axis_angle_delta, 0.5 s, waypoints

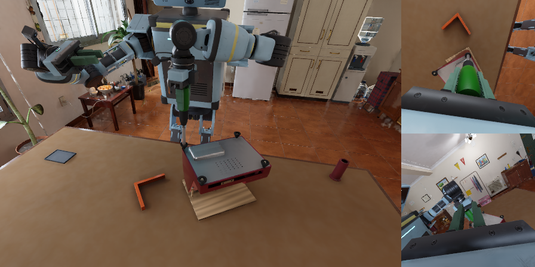R 549 -141 520, 2 99 10, 94 2 -34, 18. L 473 88 372, 1 0 -100, -99 17 -1, 38. Base. Camera 1050 252 649, -82 -14 -55, -20 98 3

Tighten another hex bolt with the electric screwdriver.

right position: 0.0 0.0 0.1
left position: 0.0 -0.1 -0.4; rotation: -0.77 0.61 -0.21 0.4; gripper: 0.0
base: 0.0 0.0 0.0
